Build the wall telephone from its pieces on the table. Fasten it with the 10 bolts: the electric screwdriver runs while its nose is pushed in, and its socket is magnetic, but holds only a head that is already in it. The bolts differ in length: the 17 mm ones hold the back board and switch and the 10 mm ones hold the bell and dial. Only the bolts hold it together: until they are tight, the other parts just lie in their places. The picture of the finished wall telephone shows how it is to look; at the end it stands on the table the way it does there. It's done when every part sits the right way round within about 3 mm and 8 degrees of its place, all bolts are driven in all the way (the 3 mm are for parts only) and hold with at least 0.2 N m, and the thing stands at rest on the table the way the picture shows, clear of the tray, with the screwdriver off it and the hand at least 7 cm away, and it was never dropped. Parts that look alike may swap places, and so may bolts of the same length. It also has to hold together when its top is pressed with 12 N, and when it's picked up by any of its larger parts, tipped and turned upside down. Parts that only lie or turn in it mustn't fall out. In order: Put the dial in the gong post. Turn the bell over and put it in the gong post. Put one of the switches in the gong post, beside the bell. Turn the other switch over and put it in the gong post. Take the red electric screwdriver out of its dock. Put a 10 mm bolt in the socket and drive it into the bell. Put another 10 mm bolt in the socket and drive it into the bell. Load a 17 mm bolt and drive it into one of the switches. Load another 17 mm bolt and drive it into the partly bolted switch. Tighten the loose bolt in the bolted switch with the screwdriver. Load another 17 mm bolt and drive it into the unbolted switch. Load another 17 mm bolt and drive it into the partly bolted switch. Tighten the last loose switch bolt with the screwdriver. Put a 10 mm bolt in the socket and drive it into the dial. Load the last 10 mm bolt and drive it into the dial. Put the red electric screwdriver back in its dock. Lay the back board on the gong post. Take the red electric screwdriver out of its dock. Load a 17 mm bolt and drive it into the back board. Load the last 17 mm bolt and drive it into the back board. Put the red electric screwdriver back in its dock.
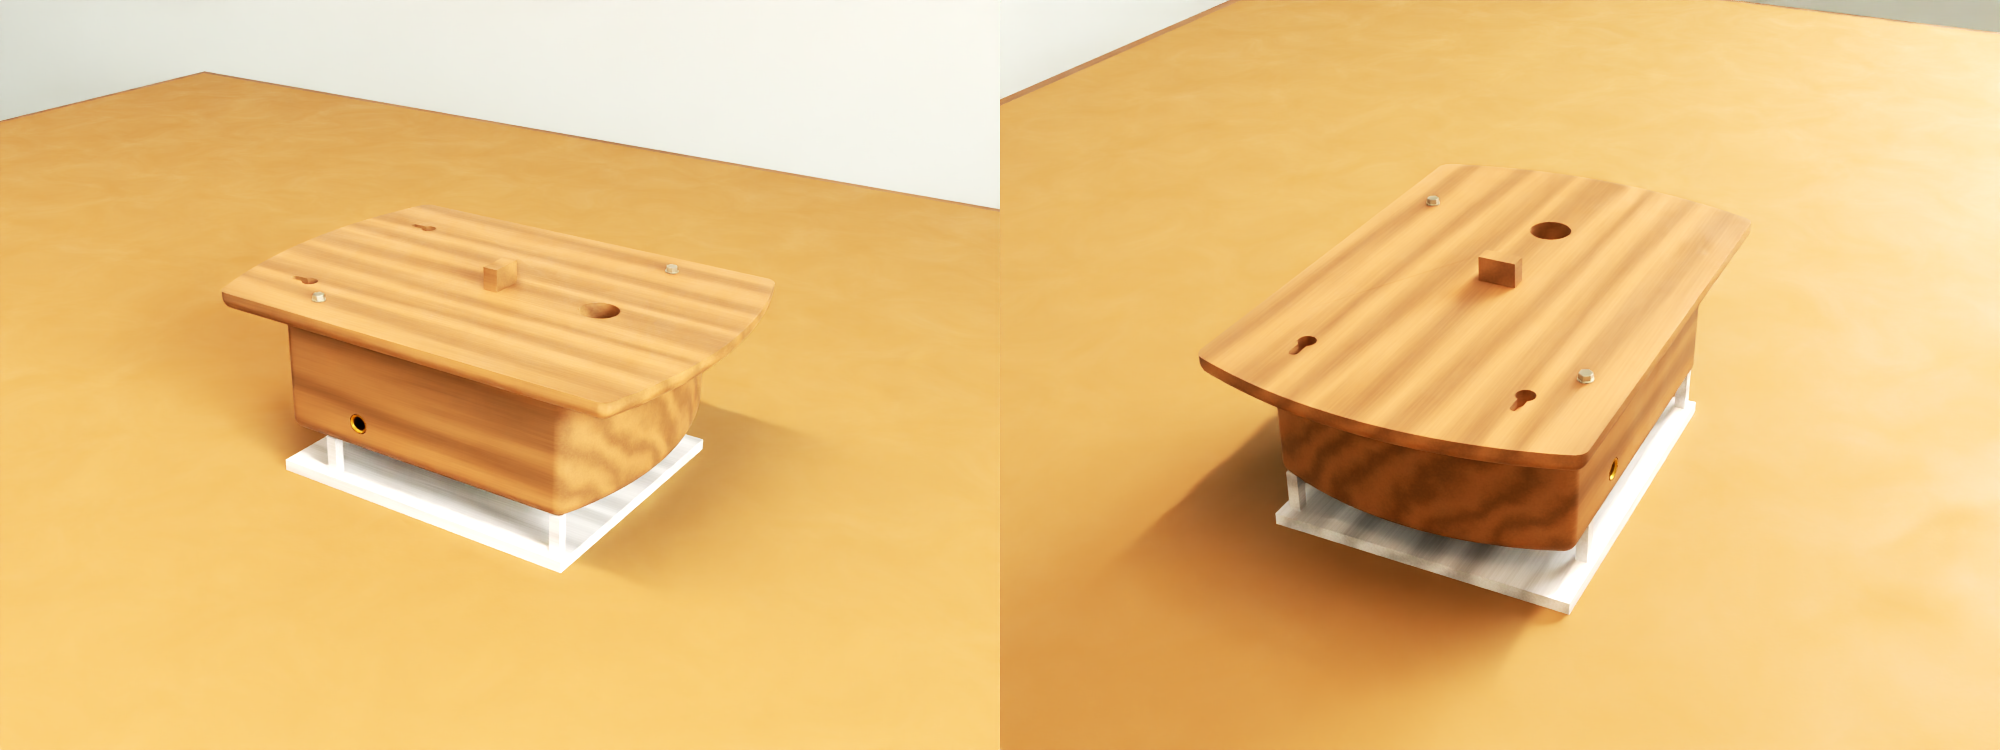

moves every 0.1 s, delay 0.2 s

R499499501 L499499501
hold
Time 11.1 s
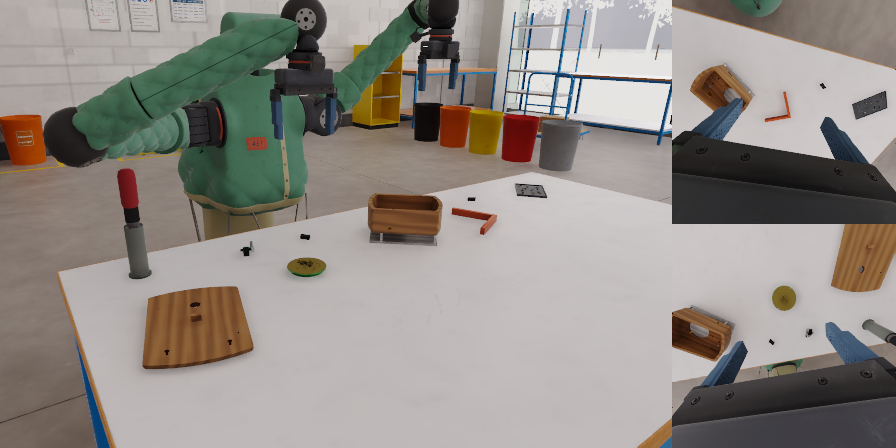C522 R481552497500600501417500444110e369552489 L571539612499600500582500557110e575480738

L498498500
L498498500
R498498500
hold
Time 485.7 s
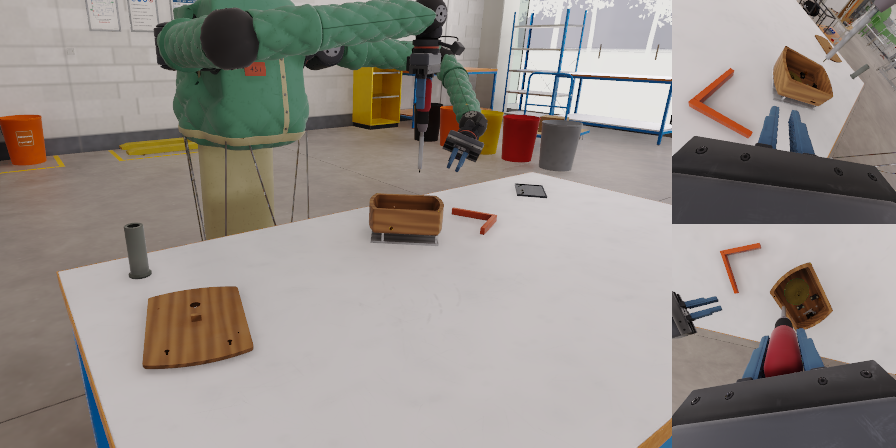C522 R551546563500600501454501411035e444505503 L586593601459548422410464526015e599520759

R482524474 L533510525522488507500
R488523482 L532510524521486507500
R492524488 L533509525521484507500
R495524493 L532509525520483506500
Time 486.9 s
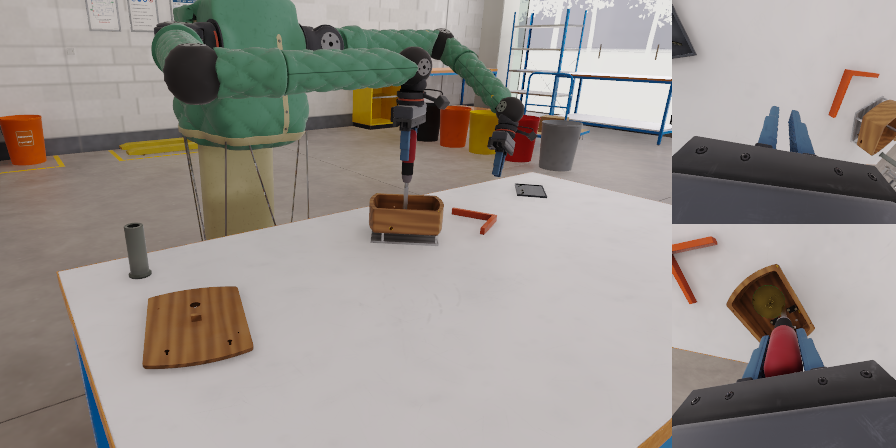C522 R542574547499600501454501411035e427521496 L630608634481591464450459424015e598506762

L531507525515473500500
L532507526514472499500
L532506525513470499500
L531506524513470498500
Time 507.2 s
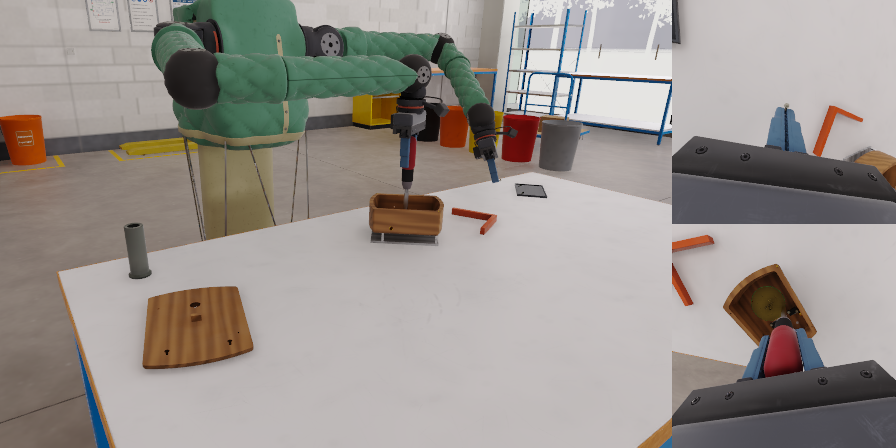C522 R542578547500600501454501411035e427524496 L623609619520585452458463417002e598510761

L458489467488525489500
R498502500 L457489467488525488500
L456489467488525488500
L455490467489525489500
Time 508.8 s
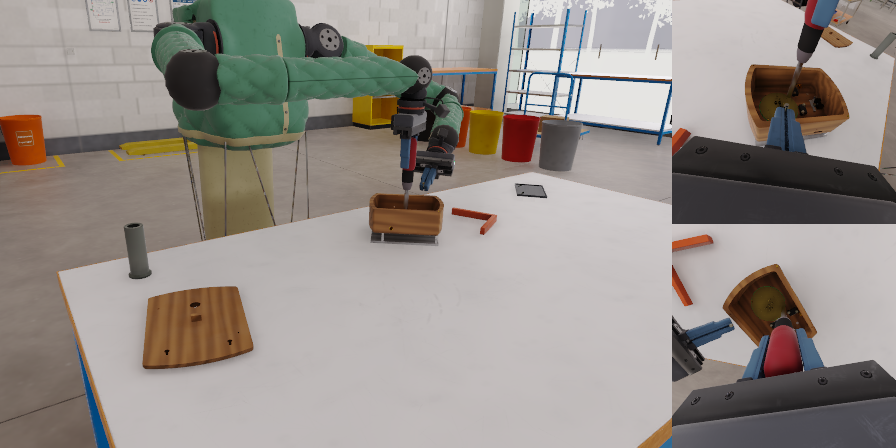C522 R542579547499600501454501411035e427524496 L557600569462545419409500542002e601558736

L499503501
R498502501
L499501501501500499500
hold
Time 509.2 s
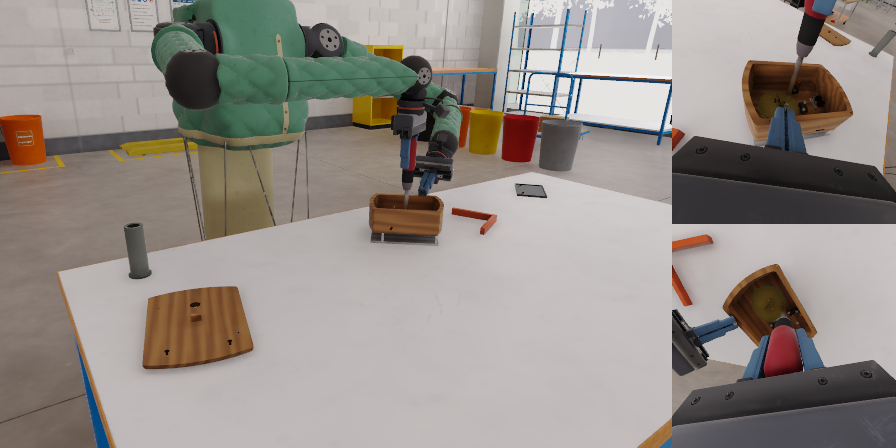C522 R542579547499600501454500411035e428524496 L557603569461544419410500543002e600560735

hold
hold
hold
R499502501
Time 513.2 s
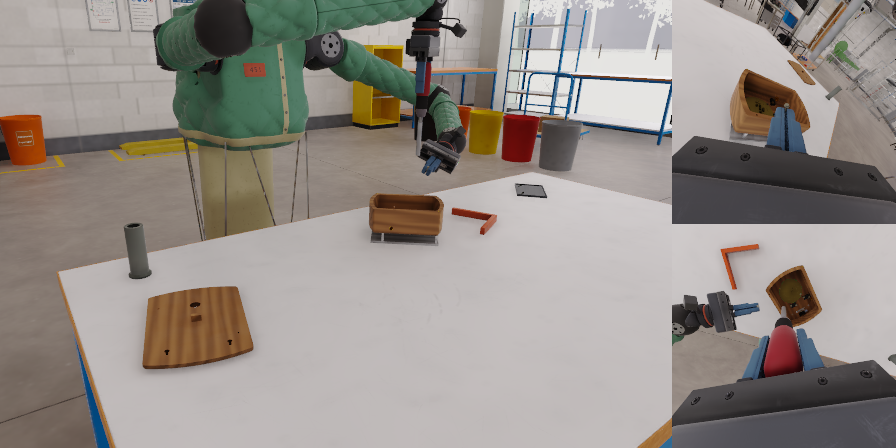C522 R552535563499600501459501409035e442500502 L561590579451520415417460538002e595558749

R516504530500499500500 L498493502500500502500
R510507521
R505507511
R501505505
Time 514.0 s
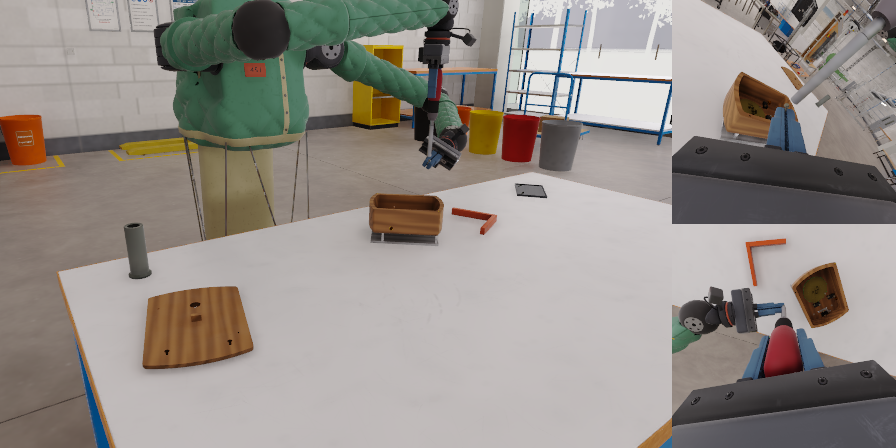C522 R562540580499600501462501408035e458501511 L561586581450516415420454538002e594557752

L499498500
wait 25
L499497501499499500500
L498495501
L498494500499500500500
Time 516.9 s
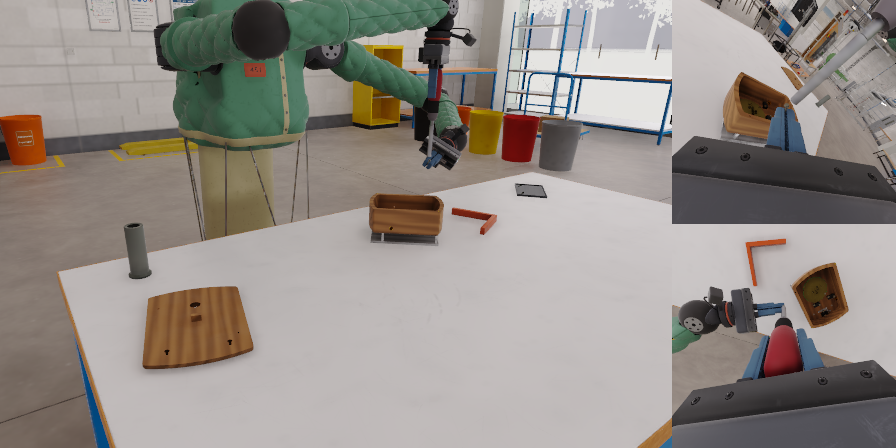C522 R562540580499600501462501408035e458501511 L561586581450516415420454538002e594557752

L498494500499500500500
L498495501
L497495501
L497496501
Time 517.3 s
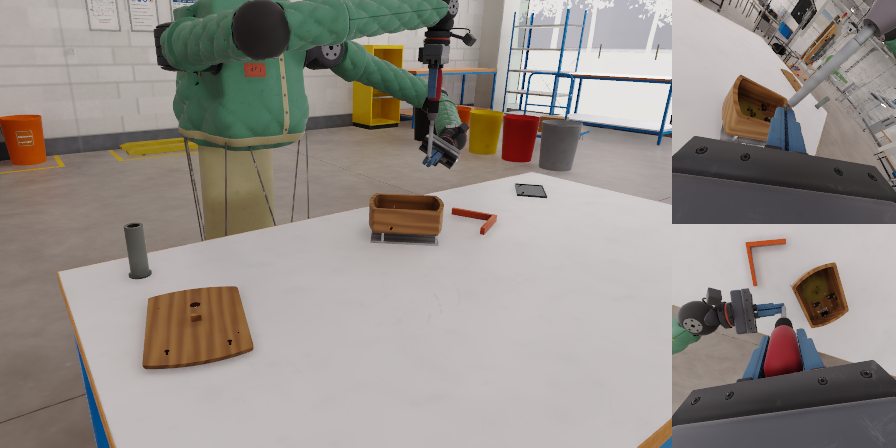C522 R562540580499600501462501408035e458501511 L561584581451515414420454538002e594558753

L497497501499500499500
L498497501497500495500
R499498501500500499500 L499498500495500491500
L500498500493500487500
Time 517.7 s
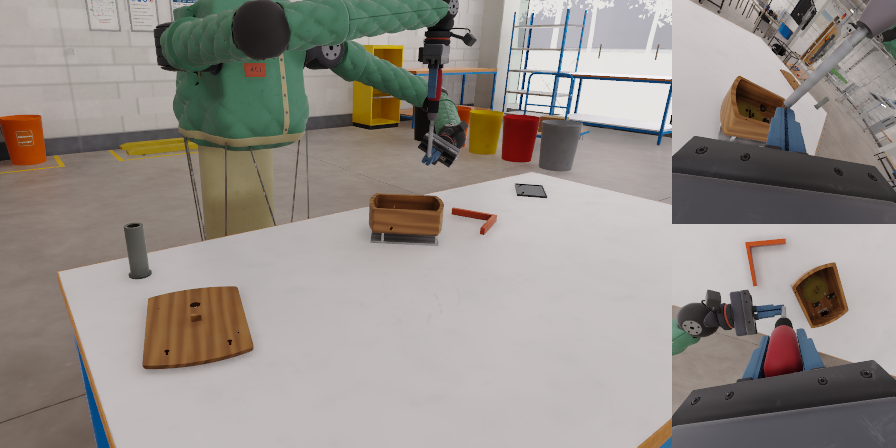C522 R562540580499600501462501408035e458501511 L561583581451514414419455538002e594557753

L501498499492500483500
L501498499491500482500
R498498501500503499500 L501498499491500483500
R499499501500514499500 L501499499493500486500
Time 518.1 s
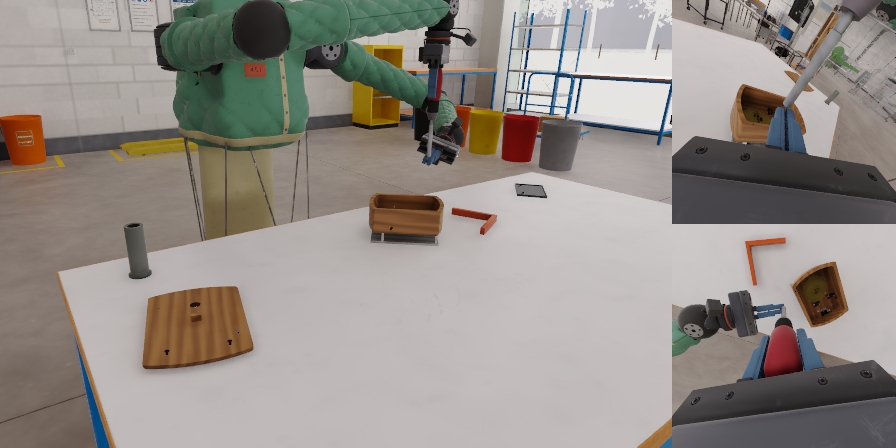C522 R562540580498600501462500408035e458501512 L561584581454516413413475541002e593558754

R499498501500526499500 L500498499495500490500
R499498500500534499500 L499498500
R499498501500537499500
R499498500500539499500
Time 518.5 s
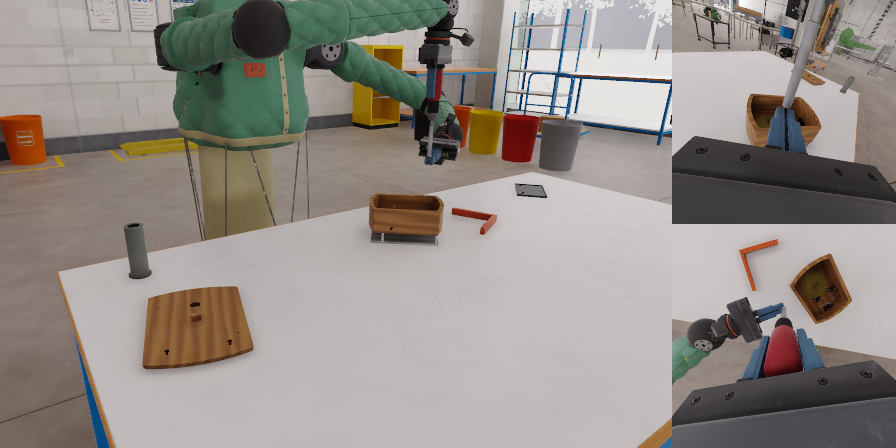C522 R562540580499600501443500418035e458500512 L562584581457516411410498543001e592560754

R499497500500539500500
R499497500499539500500
R499497501499539499500
R499497501499534499500
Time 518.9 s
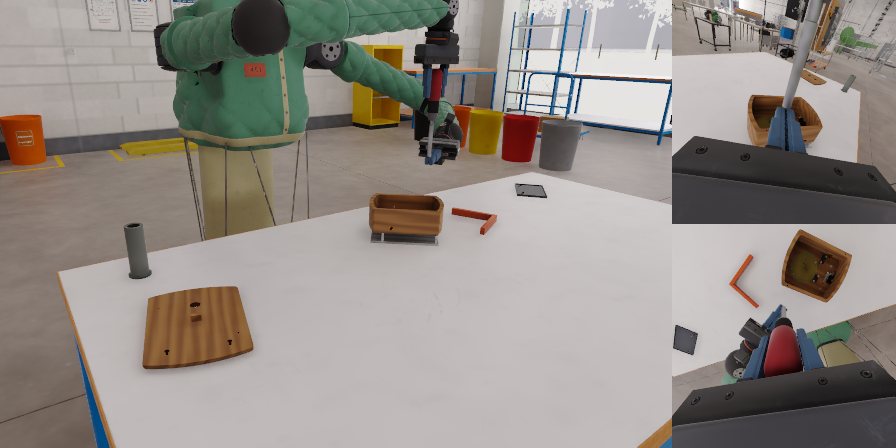C522 R562540581499600502408500462035e458499512 L562584581457516411410499543002e592560754

R499497500499527500500
R499498500499511500500
R499498500500497499500
R498497500500495499500
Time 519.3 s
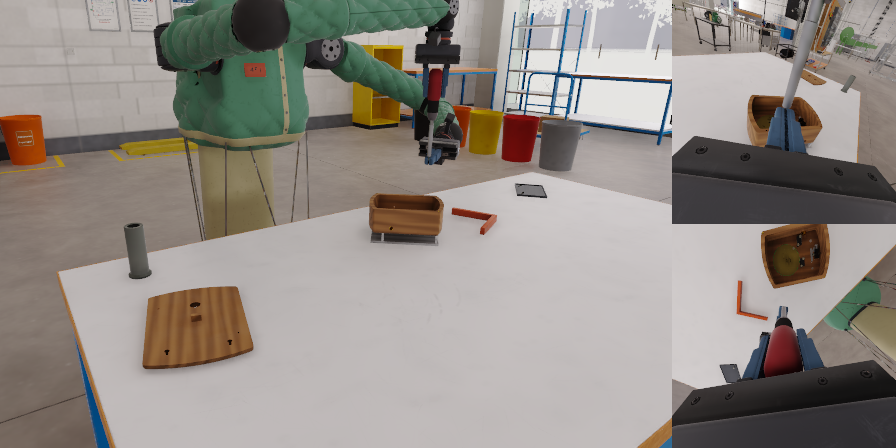C522 R562540582500600501401500513035e458497512 L562584581457516411410499543002e592560754

hold
hold
hold
hold
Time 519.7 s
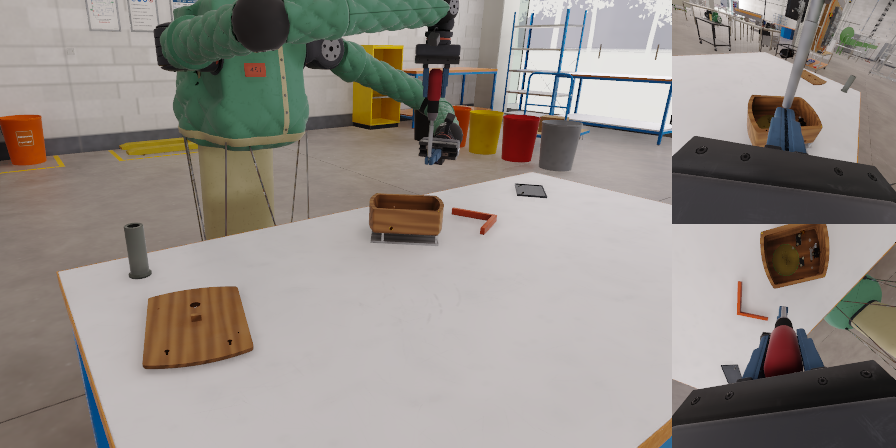C522 R562540582500600501400500510035e458497512 L562584581457516411410499543002e592560754

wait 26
L499499500500500499514
L499499500500500499510
hold
hold
hold
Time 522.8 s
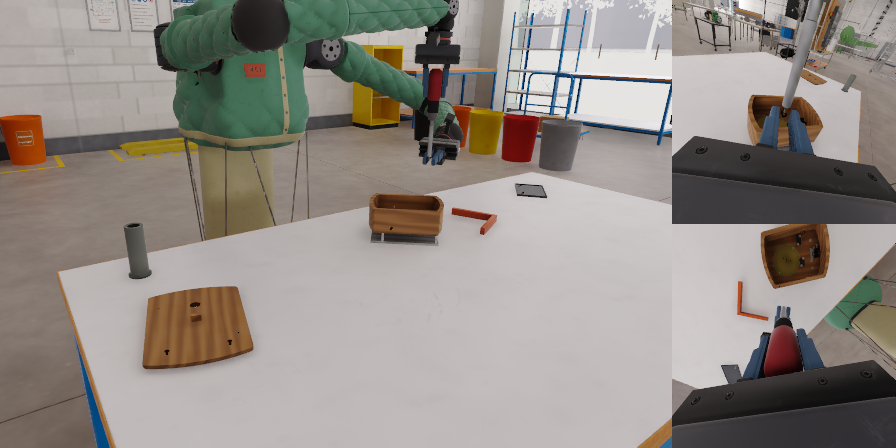C522 R562540582500600501400500510035e458497512 L562584581457516411410500543016e592560754

hold
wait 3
L499499503
L500500505
R498496500 L497502507501502500500
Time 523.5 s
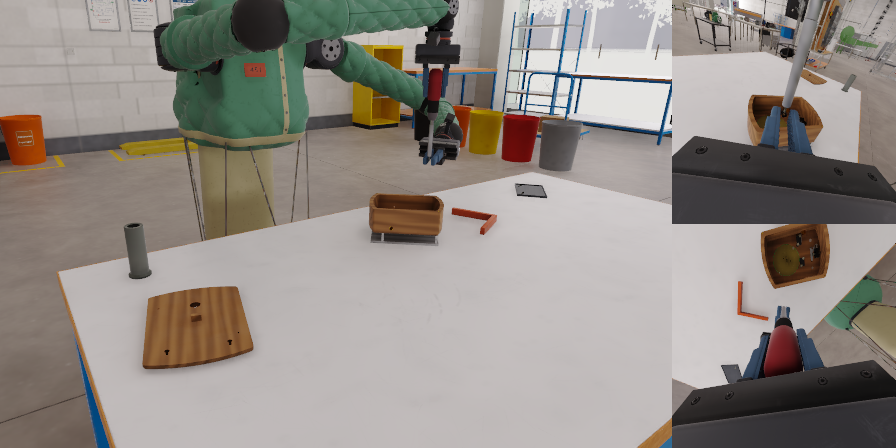C522 R562540582500600501400500510035e458497512 L562584581458516411410500543012e592560754

R498494499 L492503507503505499500
R497496494 L483504503506508497500
R495501487 L475505498509509496500e512495480
R492510478 L471505495512508494500e512500476
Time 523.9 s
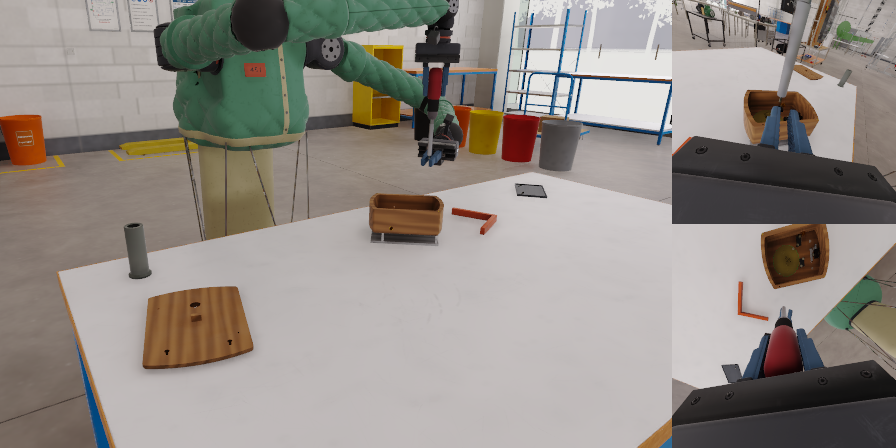C522 R562539581500600501400500510035e457497512 L560585583453520414412499548012e592559755

R490518472 L469505493514506492500e510507473
R489523471 L470505492514502490500e509509471
R490527471 L470504491515498489500e507514469
R492529476 L473504492514495490500e503523469
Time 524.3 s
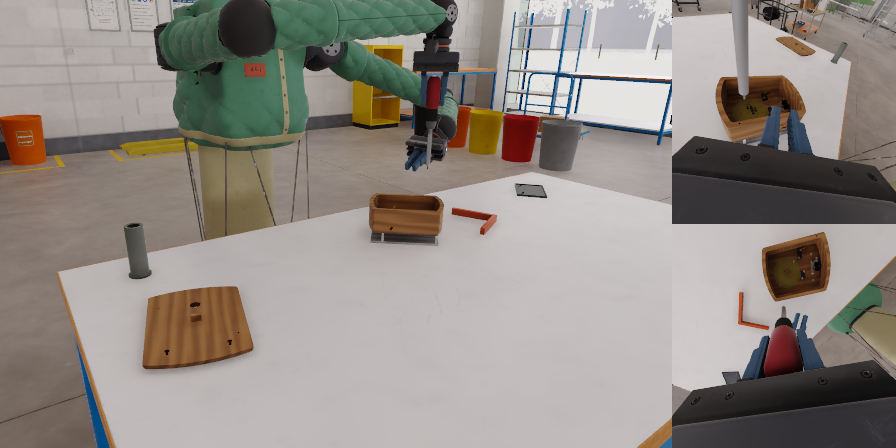C522 R559545571500600501400500510035e452500508 L548589580448539424417497556012e597556747

R495528482 L477503492512492491500
R497527489 L482502494508491493500
R500524497 L489500496505493495500
R501523501 L492500498503496498500
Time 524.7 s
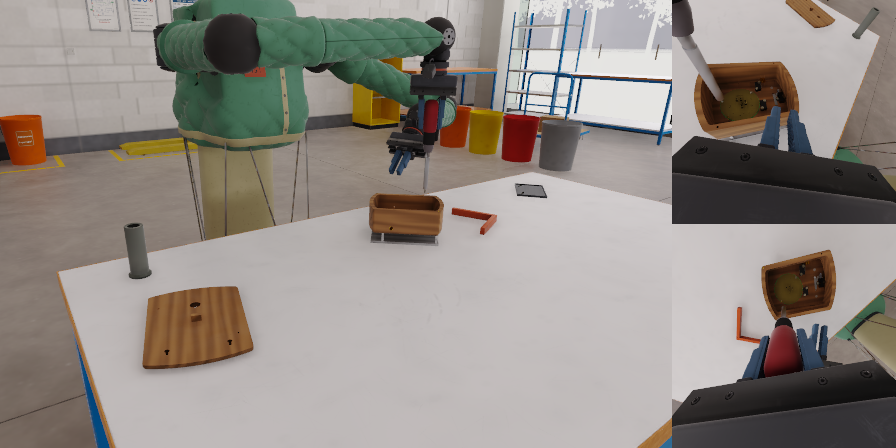C522 R557559561500600501400500510035e445507504 L537591576461560430412499548012e599564735

R501522502 L496499500501498499500
R501519501
R500513501
R499508501
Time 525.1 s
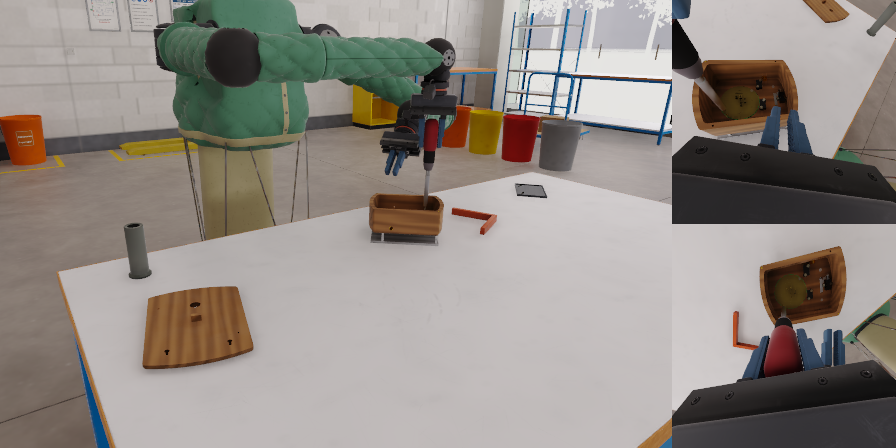C522 R558570561500600501400500510035e446514504 L535591575467563430410500543012e599569730

R499504501
R499501501 L499499500
hold
hold
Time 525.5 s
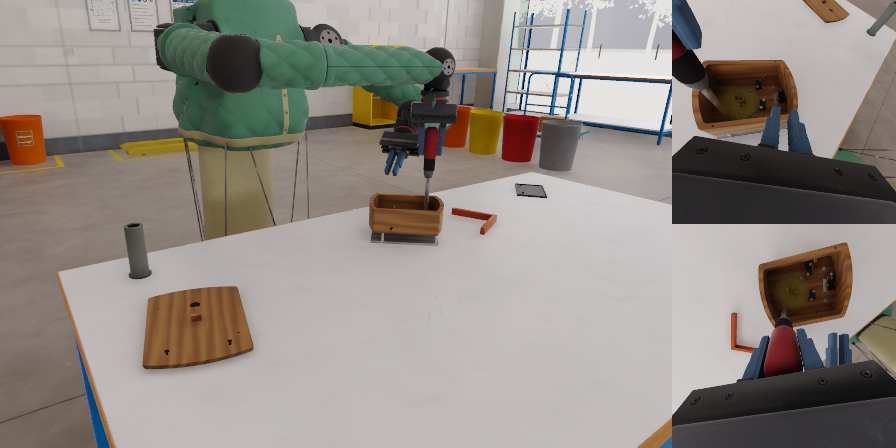C522 R558575561500600501400500510035e446516504 L535591575467563430410500543012e599569730

hold
hold
hold
hold
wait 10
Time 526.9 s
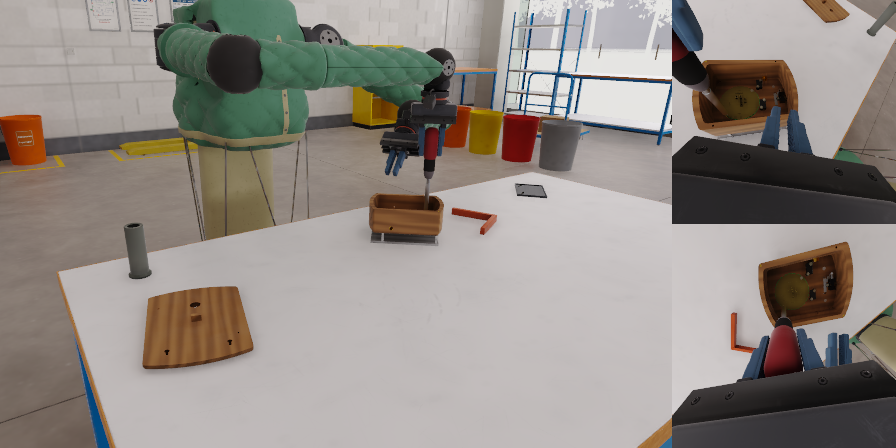C522 R559575561500600501400500510035e446517504 L535591575467563430410500543012e598569730

hold
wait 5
R499498500
R499499499
R499500499
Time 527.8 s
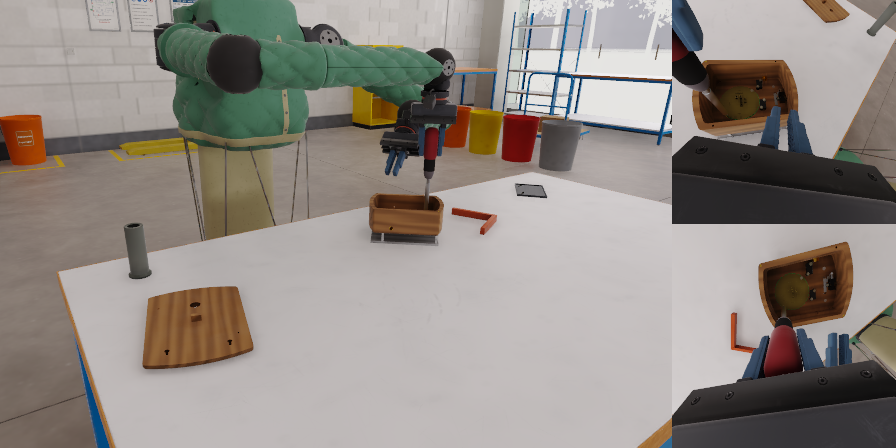C522 R559575561500600501400500510035e446517504 L535591575467563430410500543012e598569730

R499501500
R499501501
R499500501
R498499500
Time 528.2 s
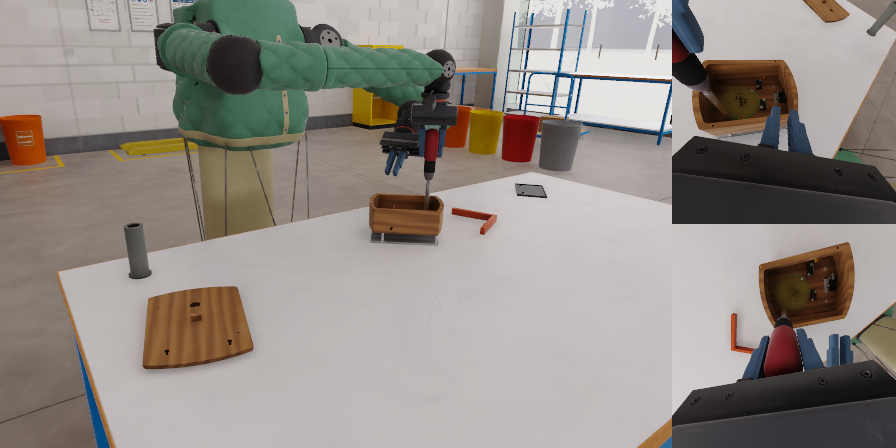C522 R559576561500600501400500510035e446517504 L535591575467563430410500543012e598569730

hold
hold
hold
hold
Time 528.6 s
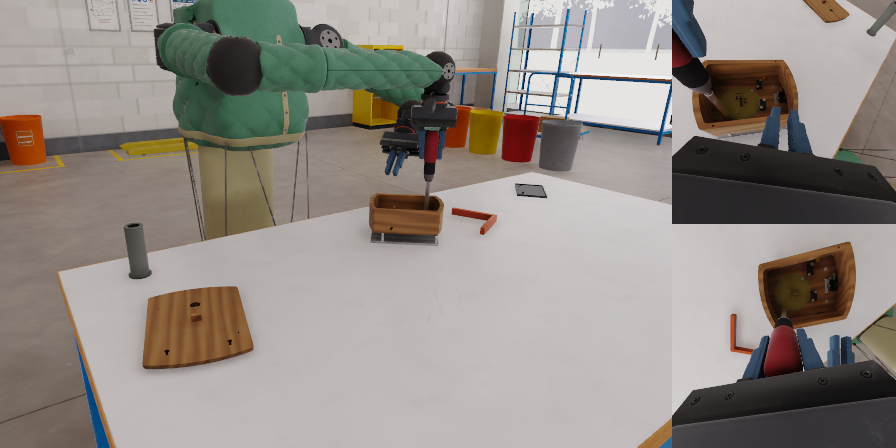C522 R559577561500600501400500510035e446518504 L535591575467563430410500543012e598569730

hold
hold
hold
hold
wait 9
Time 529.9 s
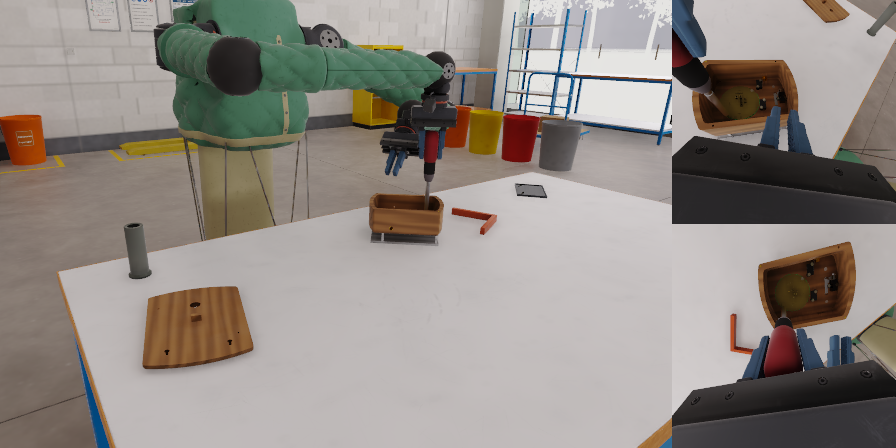C522 R559577561500600501400500510035e446518504 L535591575467563430410500543012e598569730

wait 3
R499498501
hold
R499499500
R498500500
R498500501
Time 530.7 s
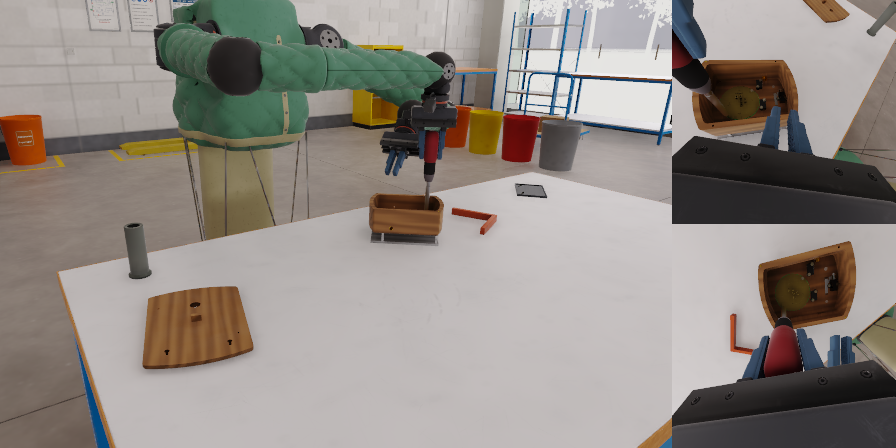C522 R559577561500600501400500510035e446518504 L535591575467563430410500543012e598569730

hold
hold
hold
hold
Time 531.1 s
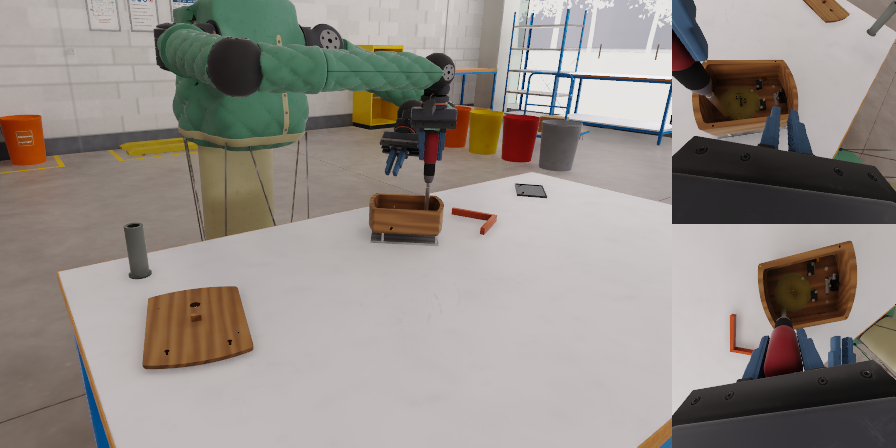C522 R559578561500600501400500510035e446518504 L535591575467563430410500543012e598569730

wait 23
R499499500 L498500499
R499500500 L496503496
R498501500 L495508494500500500488
R498502500 L495514492
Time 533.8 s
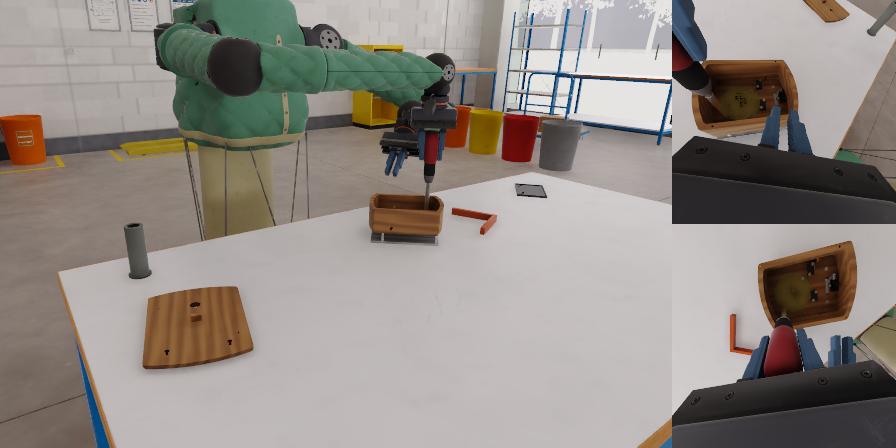C522 R559578561500600501400500510035e446518504 L535592575467563430410500543012e598569730

R499503500 L495518492
L495519495
R498502501 L498515498
L499510499
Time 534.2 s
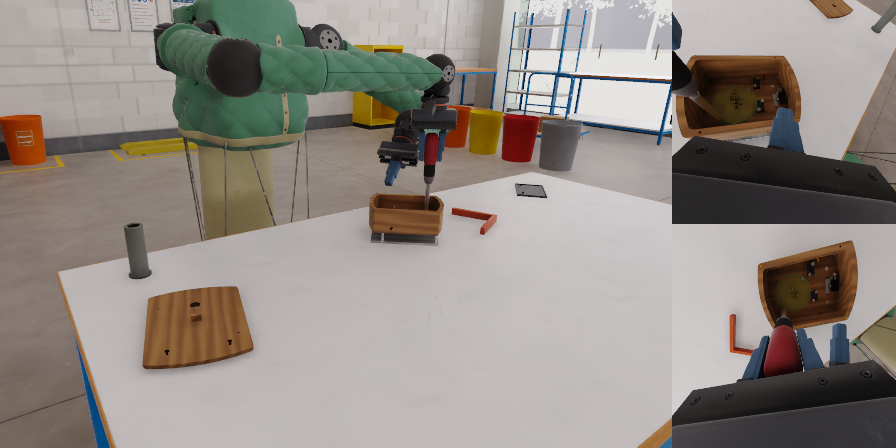C522 R559578561500600501400500510035e446519504 L533599571467563430410500543000e596575727

L498506500
L498503500
hold
R499502500
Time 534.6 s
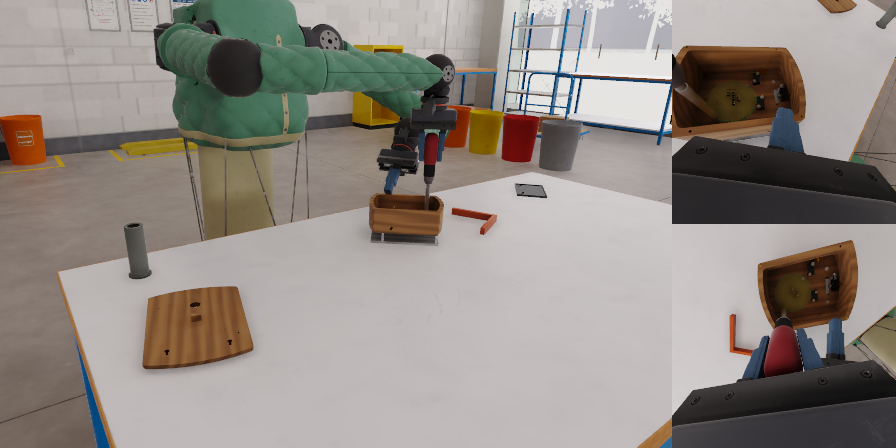C522 R559578561500600501400500510035e446519504 L533603571467563430410500543000e595578727

hold
hold
R498502500
hold
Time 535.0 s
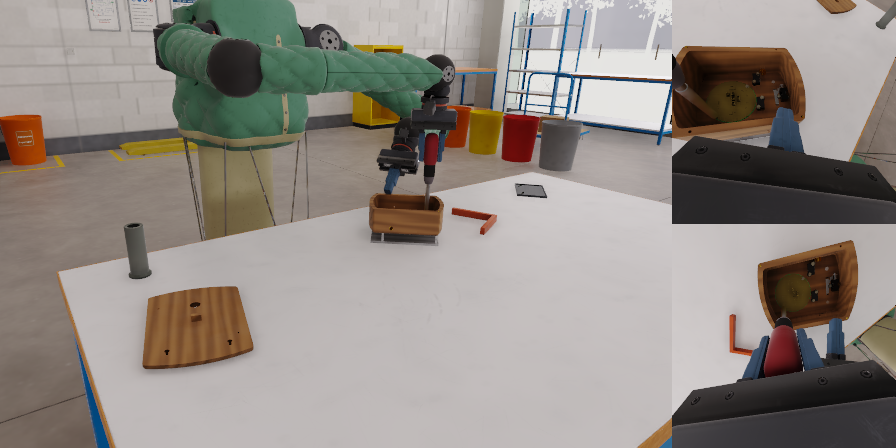C522 R559578561500600501400500510035e446519504 L533603571467563430410500543000e595578727

hold
hold
R499502501
hold
